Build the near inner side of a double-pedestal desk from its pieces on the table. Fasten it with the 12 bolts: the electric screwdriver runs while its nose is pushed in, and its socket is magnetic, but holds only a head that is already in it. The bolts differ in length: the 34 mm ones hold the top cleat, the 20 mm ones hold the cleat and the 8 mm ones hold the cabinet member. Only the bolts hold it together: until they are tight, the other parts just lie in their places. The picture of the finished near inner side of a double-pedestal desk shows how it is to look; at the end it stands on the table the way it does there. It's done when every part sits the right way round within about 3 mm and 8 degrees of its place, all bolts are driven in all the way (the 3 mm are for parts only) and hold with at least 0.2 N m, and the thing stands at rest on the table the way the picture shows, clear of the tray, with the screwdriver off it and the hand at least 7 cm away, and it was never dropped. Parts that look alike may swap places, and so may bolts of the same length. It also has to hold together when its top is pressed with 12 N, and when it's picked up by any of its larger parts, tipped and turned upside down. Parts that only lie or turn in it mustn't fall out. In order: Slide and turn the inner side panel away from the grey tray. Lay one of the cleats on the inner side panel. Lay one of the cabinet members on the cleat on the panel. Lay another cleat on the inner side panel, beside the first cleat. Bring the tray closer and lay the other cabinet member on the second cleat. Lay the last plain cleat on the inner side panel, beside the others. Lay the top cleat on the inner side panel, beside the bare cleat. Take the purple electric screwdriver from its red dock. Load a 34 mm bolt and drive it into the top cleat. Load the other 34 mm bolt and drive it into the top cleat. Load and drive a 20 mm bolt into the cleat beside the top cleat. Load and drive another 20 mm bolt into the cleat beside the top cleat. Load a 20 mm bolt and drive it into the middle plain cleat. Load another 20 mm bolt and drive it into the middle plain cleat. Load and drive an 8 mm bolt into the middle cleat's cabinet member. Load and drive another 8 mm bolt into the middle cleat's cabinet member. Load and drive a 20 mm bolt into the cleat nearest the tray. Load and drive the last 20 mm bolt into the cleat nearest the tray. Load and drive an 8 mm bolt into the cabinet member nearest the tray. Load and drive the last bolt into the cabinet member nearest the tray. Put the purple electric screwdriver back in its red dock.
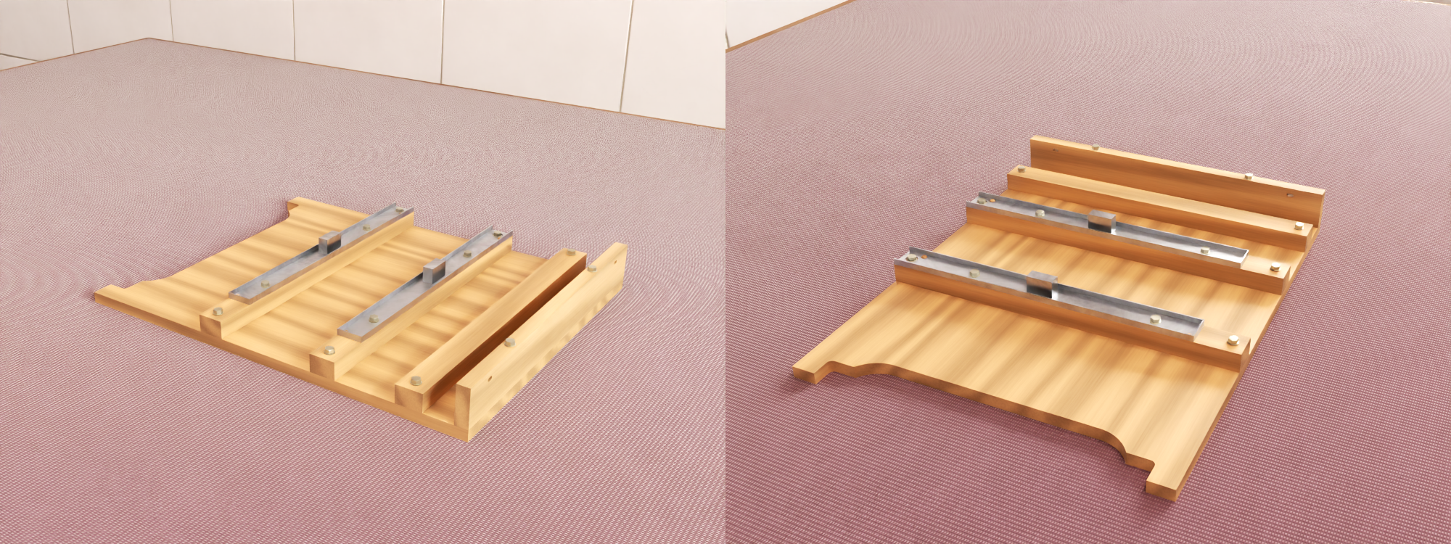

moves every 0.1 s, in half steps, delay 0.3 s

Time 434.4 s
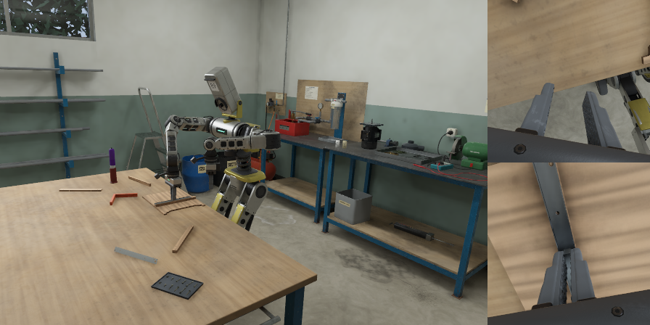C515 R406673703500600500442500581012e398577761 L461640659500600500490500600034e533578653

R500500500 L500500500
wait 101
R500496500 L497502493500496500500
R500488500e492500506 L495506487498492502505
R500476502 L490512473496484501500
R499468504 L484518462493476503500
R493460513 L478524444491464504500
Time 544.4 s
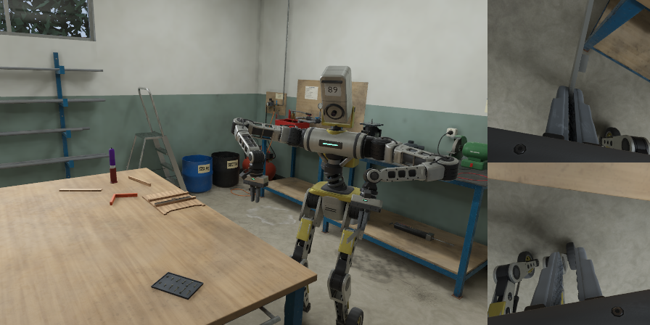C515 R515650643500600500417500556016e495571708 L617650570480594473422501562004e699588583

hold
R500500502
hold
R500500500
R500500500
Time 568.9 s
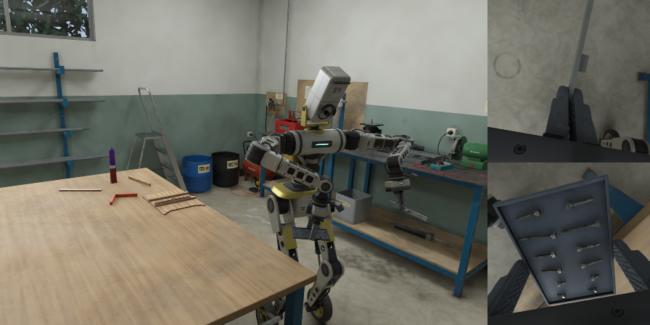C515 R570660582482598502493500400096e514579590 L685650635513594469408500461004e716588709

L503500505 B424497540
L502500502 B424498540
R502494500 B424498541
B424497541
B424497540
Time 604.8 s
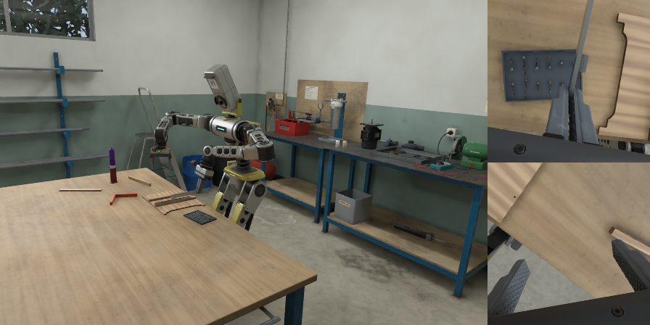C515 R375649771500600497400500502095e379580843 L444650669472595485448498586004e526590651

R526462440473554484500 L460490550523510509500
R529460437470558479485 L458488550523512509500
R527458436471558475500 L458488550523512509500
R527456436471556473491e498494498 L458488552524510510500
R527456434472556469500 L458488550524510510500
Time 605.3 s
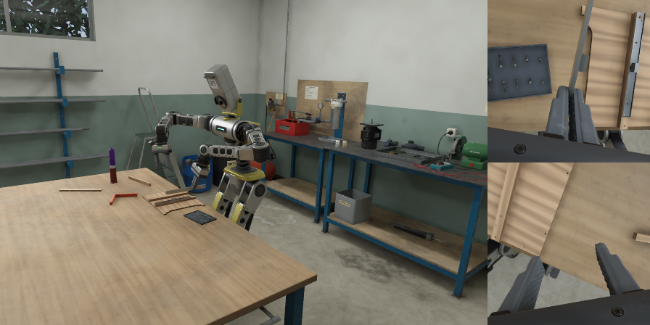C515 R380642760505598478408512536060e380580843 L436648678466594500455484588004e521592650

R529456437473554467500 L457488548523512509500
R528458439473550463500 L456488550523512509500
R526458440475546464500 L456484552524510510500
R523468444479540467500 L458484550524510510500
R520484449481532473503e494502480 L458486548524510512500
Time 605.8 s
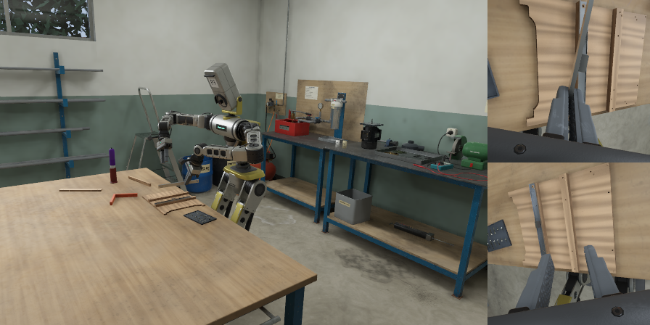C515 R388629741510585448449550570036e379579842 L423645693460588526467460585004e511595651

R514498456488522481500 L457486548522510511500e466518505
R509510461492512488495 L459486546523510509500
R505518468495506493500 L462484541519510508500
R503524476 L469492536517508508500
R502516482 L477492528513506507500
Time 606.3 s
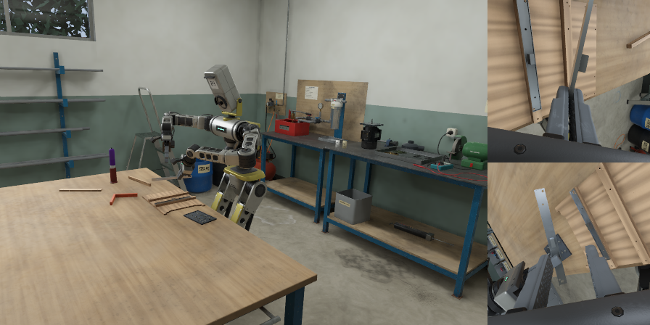C515 R393624727512572432485569571037e377580835 L411641707456576548480439577004e501600652

R501510488 L486496517507504504500
L492498510503502503500
R500502500
hold
hold
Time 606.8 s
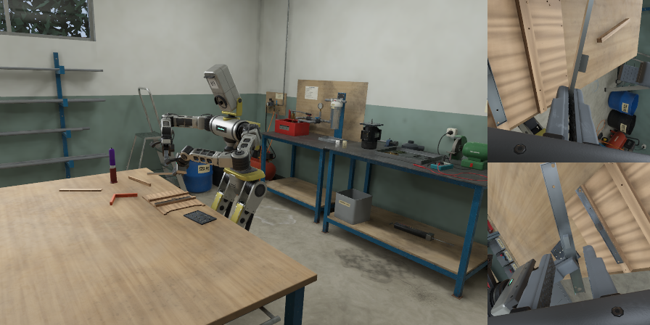C515 R394629722512571431488571570034e376582831 L405639714456567559488430570004e496603654

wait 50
R500500500500500500497
R501504496
R502508492500500500492
R504516484
R505524477498500500497
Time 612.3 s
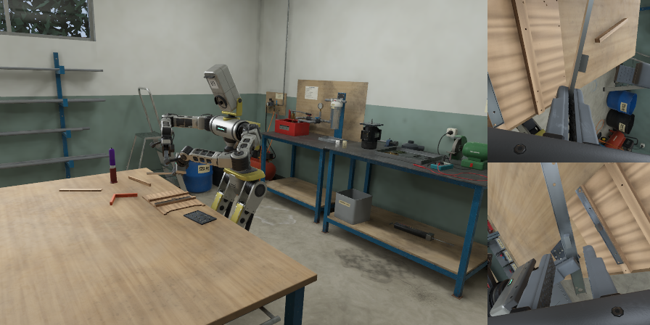C515 R394629722512571431488571570031e376582831 L405639714455567560488429570004e496604654

R504528472
R504528474
R503524478500502500500
R504516482
R503510488
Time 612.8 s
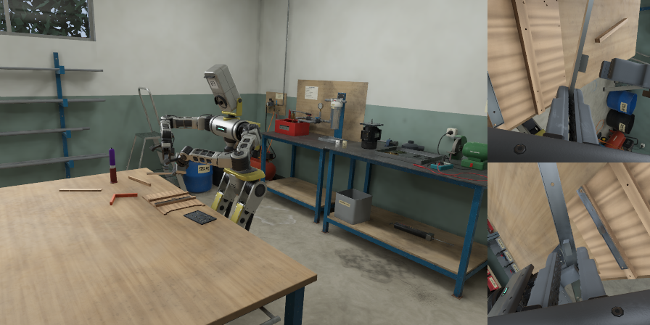C515 R395634716512570430488571569020e375586824 L405639714455567560488430570004e496604654

R499506494
hold
hold
hold
hold
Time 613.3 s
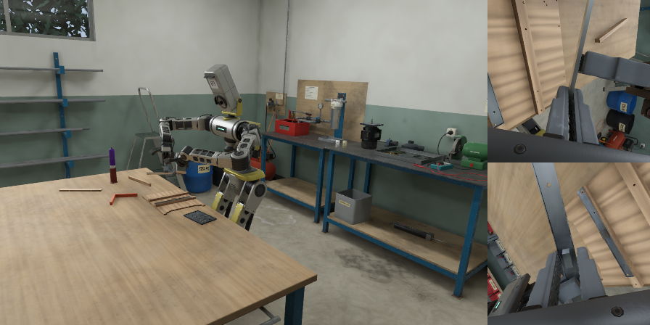C515 R395638713512570430489571569020e374587821 L405639714455567560488429570004e496604654

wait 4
R500500498500500500492
hold
hold
R500500500500500500495
hold
R500500502500500500497
hold
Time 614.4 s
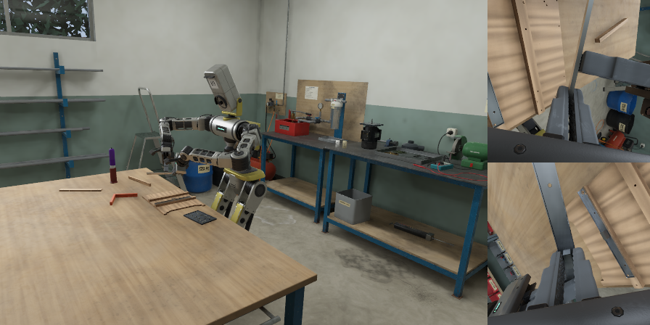C515 R395638713512570430488571569007e374587821 L405639714455567560488429570004e496604654

hold
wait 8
L500498500500500500516
hold
hold
hold
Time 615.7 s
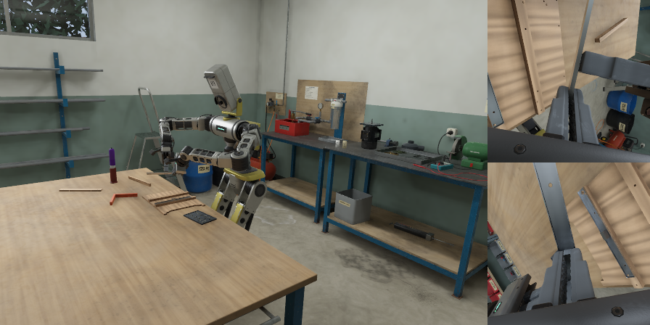C515 R395638713512570430489571569007e374587821 L405639714455567560488430570009e496604654

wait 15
L503498497
L506492491
L514484483
L520476476
L530474466497498495500
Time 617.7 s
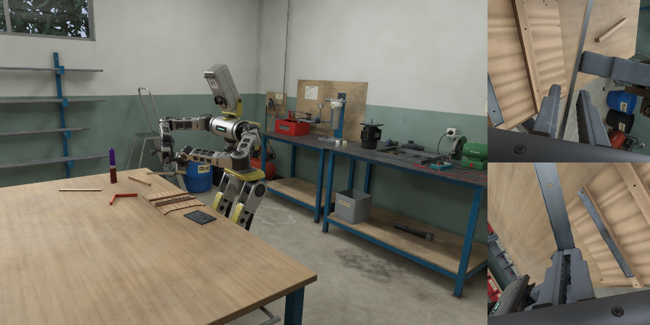C515 R395638713512570430488571569007e374587821 L405638714455567560488429570020e497603654

R500500500500498502500 L539476455492498492500
R500502500501492506500 L552482444486498489500
R500506500503484515500 L561492438483498484500
R502508502503476523500 L567502431478498479500
R499510504503468531500 L572510428473498475500
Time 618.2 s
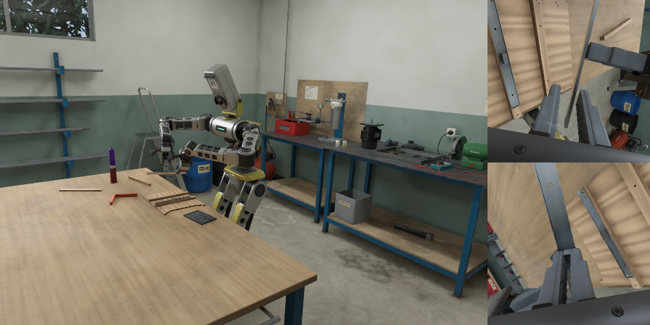C515 R395638713512571430485571569007e374587821 L415632703458572555484434574020e506598651

R499514504506458538500e498480483 L576514425471496473500
R499516504506450544500 L581516424471496473500
R499516504508446545500 L581518422469496473500e543474501
R499516506508446545500 L579518423469496475500
R499516506507444543500 L576516425469496475500
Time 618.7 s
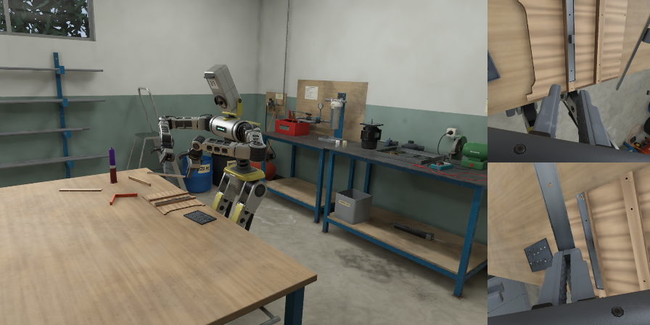C515 R395641714512577437443557560007e374584817 L434635684474590535469458585020e519591650

R498516508507442541500 L576516427471496475500
R497514505507440541500 L565512439474496478500
R499516506508440539500 L554510451479496483500
R499516506508440537500 L539508464484498488500
R496516507509438535500 L526506475490500492500
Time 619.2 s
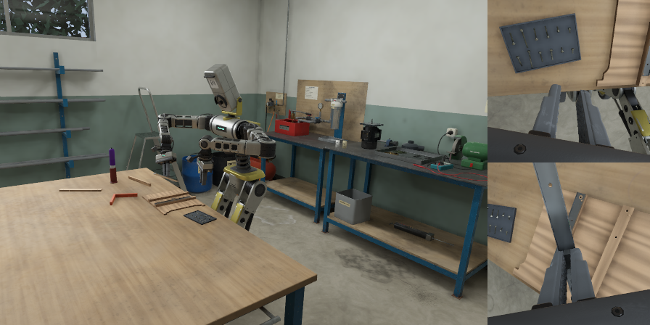C515 R395645715510586449405523521007e374580812 L454638665494599509460490591020e529586651

R496516507509436533500 L513504487495500495500
R496516507509436531500
R499514506510436529500e504488474 L500500500
R499514506510436529500
R501514506510434527500
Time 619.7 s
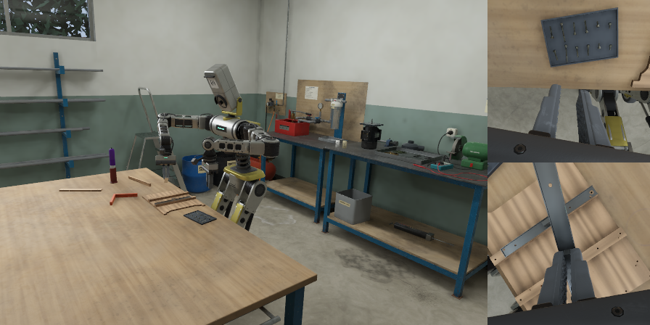C515 R394650717508592461407493465007e375579806 L460640659501600501459500591020e532586652

R499516506511432523500
R499516504512432521500
R499516506512432521500
R499516506512432519500
R499514506511432515500
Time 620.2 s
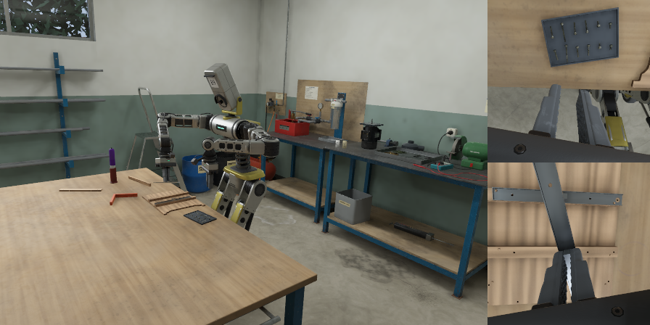C515 R394654718505597475447481417007e376577799 L460640659501600501459500591020e532585652

R499514506511432513500
R499514506512430511500
R499516506514432511500
R499516506512434509500
R497520505511442507500
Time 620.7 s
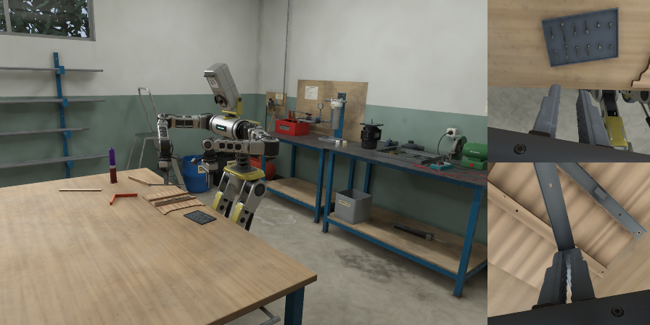C515 R394658720503599489510488401007e377579793 L460640659501600501459500591020e532585652

R497522503509454504500
R499526504507468504500
R502530502504478501500
R502530502502488500500
R502526502
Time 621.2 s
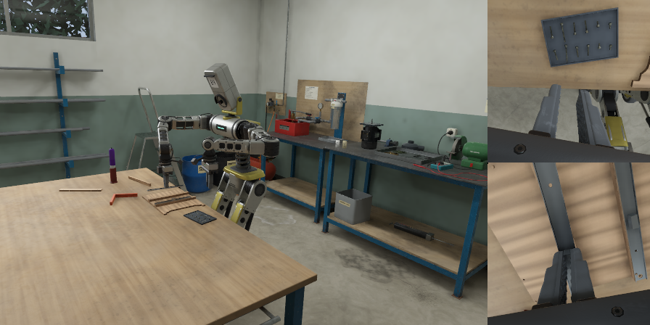C515 R393663721501600499554499416007e379582787 L460640659501600501459500591020e532585652

R500518500
R498510500
hold
R500502502
hold
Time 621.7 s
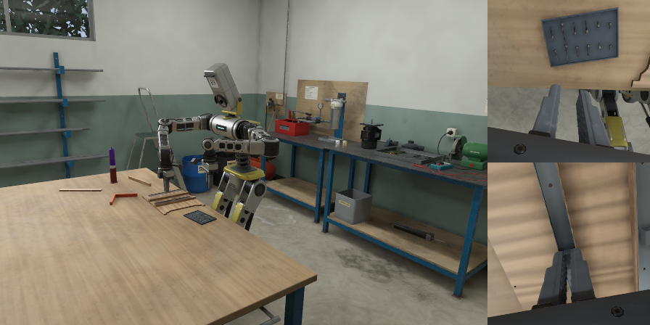C515 R393669722501600500559500419007e380585786 L460640659501600501459500591020e532585652

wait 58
R500502500
R502508498
R502510498
R500510500
R498508500
R500506500
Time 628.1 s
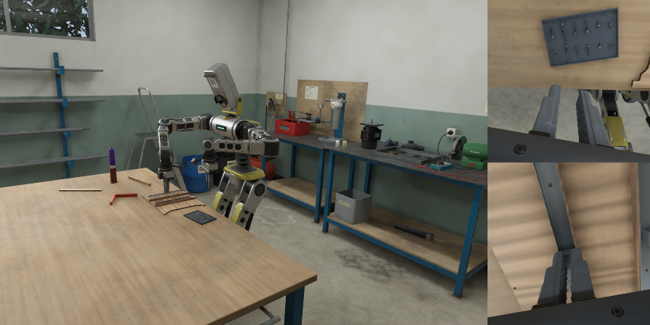C515 R394671722501600500559500419007e380586786 L460640659501600501459500591020e532585652

R500504498
R500504498
R500504500
hold
R500504500
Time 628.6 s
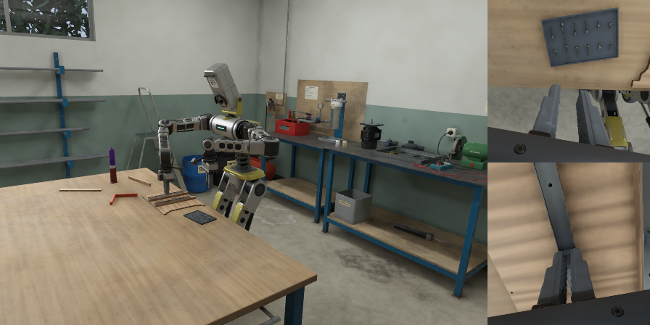C515 R393673721501600500559500419007e380587785 L460640659501600501459500591020e532585652

R500504500
R500506500
R500508500
R500510500
R500512500
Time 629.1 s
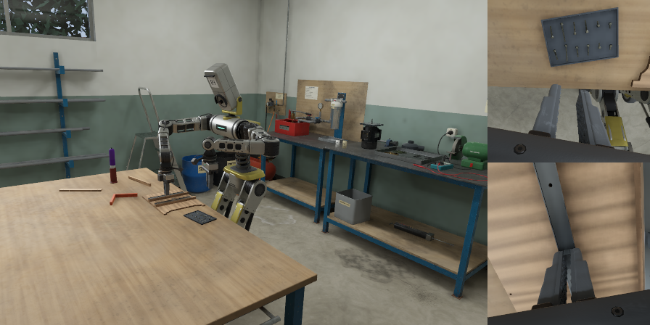C515 R393673722500600500559500419007e380587785 L460640659501600501459500591020e532585652

R500516500
R498518500
R498502500
hold
hold
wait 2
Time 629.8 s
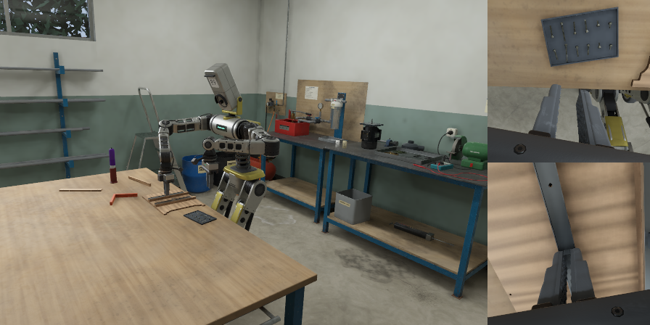C515 R393673722501600500559500419007e381587785 L460640659501600501459500591020e532585652

hold
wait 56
R500502500500500500509
R500500500
hold
hold
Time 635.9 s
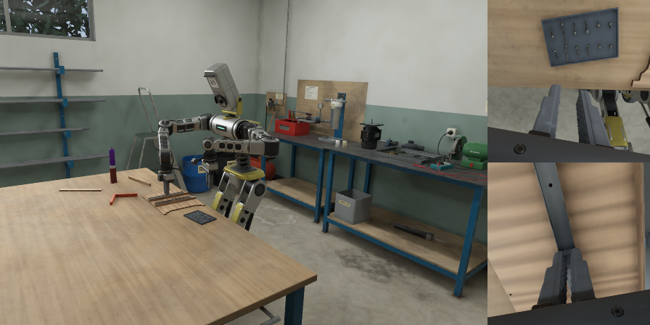C515 R393673722501600500559500419016e381587785 L460640659501600501459500591020e532585652

R500498500
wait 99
R500498500
R500492500
R500482500500502500500
R495470503500504500500
R489462512500506500505
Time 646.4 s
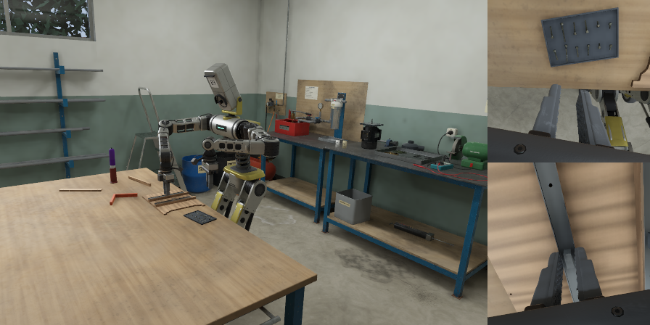C515 R393672722501600500559500419016e380587786 L460640659501600501459500591020e532585652

R478464526500512500500
R466470542500518500500
R452480557500526500500
R443488569500532500504
R438498576500536500500
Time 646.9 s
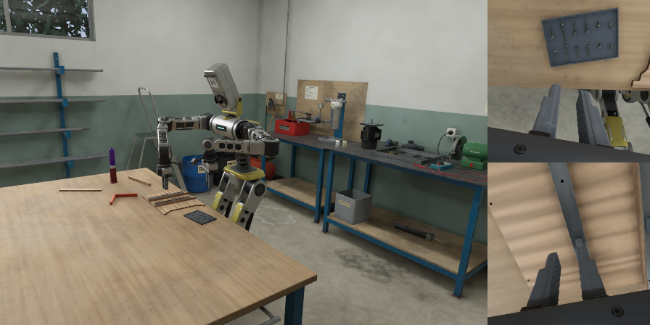C515 R389664727500600500551500414021e377582793 L460640659501600501459500591020e532585652

R435502580502538500504
R431504579502538500500e494492572
R429502578500538500504 Le500500500
R427504580500540500500
R429506580502540500503e506500565
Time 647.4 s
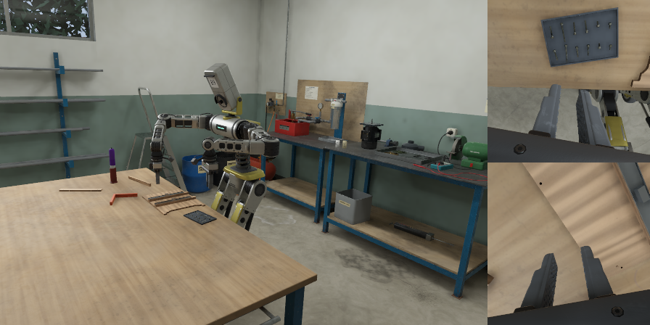C515 R372663747500600500521500402029e374580813 L460640659501600501459500591020e532585652

R429504578500538502500
R433506581500538500500
R433508581500540500500
R431506581502540500503
R430506583502538500500
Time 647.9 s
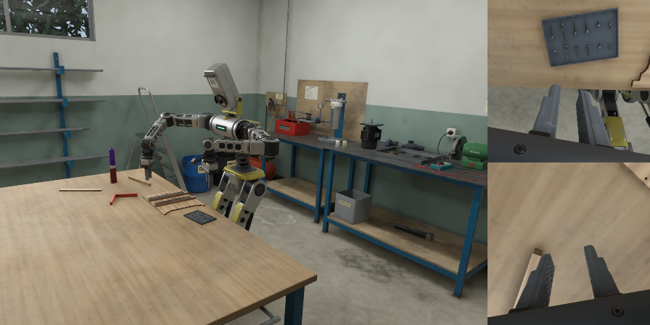C515 R355664766500600500488500401036e375580827 L460640659501600501459500591020e532585652

R432504583500538500500e509500531
R436506582500538500500
R442506575500534502500
R451504561500528502500
R461500547500522500500
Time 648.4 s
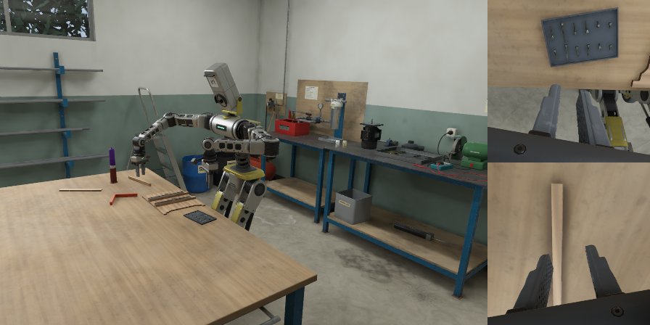C515 R335666790500600500450500413039e378581840 L460639659500600501459500591020e532585652

R474500533502516500500
R485500519502510500500
hold
hold
hold
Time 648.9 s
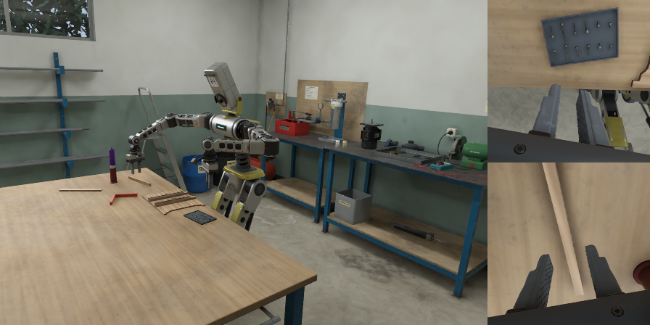C515 R326666802500600500435500424039e379583842 L460640659501600501459500591020e532585652

R498500500
hold
R500500500
hold
hold
hold
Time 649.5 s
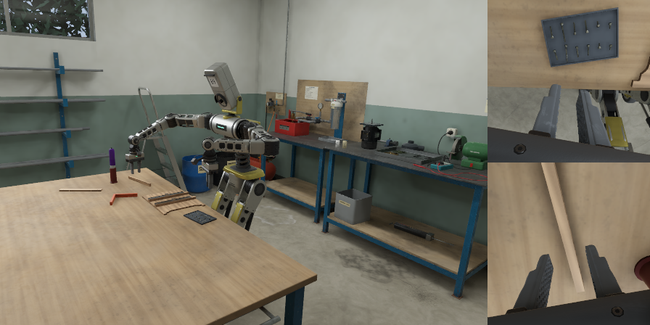C515 R326666802500600500435500424039e379583842 L460640659501600501459500591020e532585652

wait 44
R500500500500500500497
R500506500500500500507
R500514500500500500490
R498528500500500500493
R496538501
R496542501500500500496
R498540500
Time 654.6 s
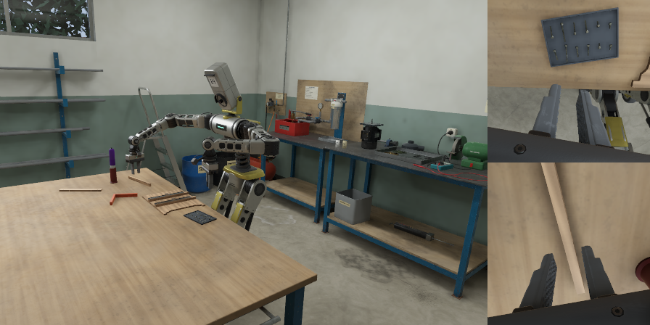C515 R326668802500600500435500424026e379584841 L460640659501600501459500591020e532585652

R500534498
R500526500
R500516500
R502508500
R500504500
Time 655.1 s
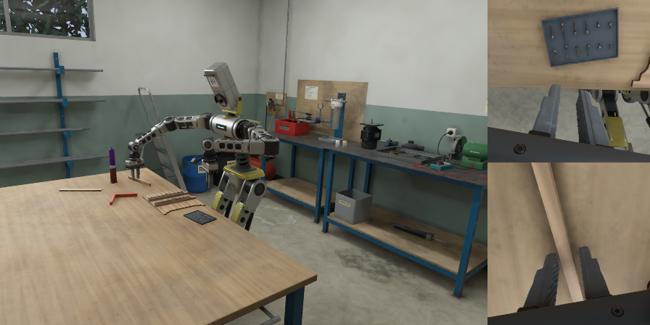C515 R326678802500600500435500424025e378589837 L460640659501600501459500591020e532585652

hold
R500500500
hold
hold
hold
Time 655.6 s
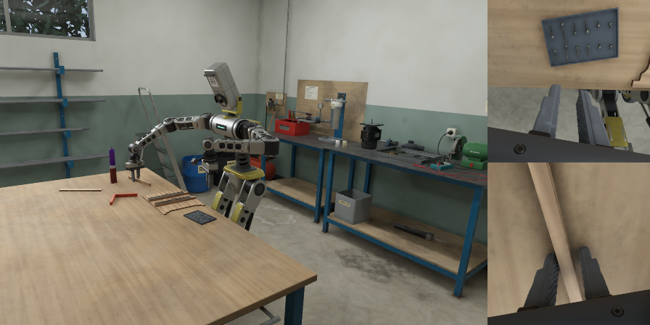C515 R326680802500600500435500424025e378590836 L460640659501600501459500591020e532585652

hold
hold
R500500500500500500492
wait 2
R500500500500500500493
hold
R500500500500500500495
hold
